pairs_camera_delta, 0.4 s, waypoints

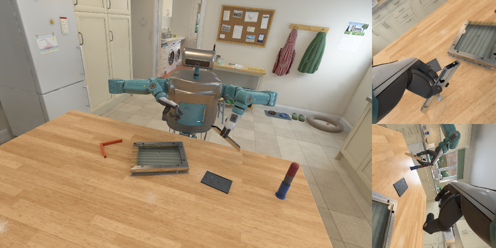R -75 -13 1015, -1 98 -22, 91 -8 -41, 24, tips 16 19 107, 16 74 108, 6 44 74. L 208 51 1061, -19 62 76, 35 -68 65, 8, tips 15 -34 124, 24 -57 125, 6 -58 125. Base. Camera 1501, 10 -87 -48

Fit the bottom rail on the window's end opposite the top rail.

R: position x=+57 y=-12 z=-11 rotation rx=-15.2 ry=-16.3 rz=-4.2 grip=+1 thumb thumb_x=+0 thumb_y=+0 thumb_z=+0 index index_x=+0 index_y=+0 index_z=+0 middle middle_x=+0 middle_y=+0 middle_z=+1 | L: position x=-97 y=-33 z=-62 rotation rx=+6.8 ry=-23.8 rz=+5.2 grip=-8 thumb thumb_x=+3 thumb_y=-19 thumb_z=-7 index index_x=-1 index_y=+10 index_z=-4 middle middle_x=+0 middle_y=+8 middle_z=-4 | base forward=+0 left=+0 turn_left=+0.0
